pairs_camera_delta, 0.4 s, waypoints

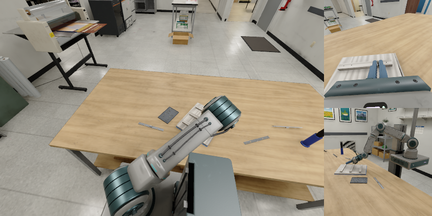R 372 49 949, 58 -21 79, 77 47 -44, 6. Base. Head -80 47. Camera 787, 0 -68 -73

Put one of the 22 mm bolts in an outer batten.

position x=+6 y=-6 z=+6 grip=-6 | base forward=+0 left=+0 turn_left=+0.0
